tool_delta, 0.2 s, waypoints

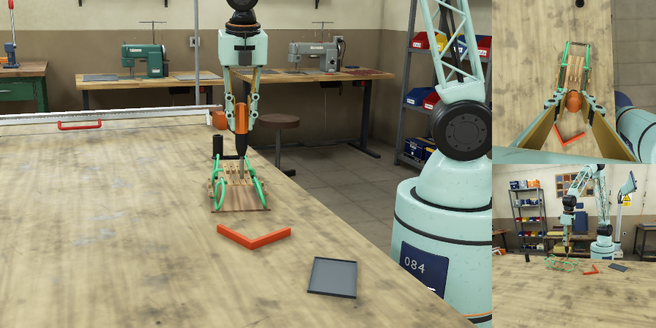R -10 302 1366, -1 99 15, 99 -1 14, 33. Base. Camera 547, 0 30 95, 100 -1 0

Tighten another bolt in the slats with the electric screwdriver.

R500500502500501500468
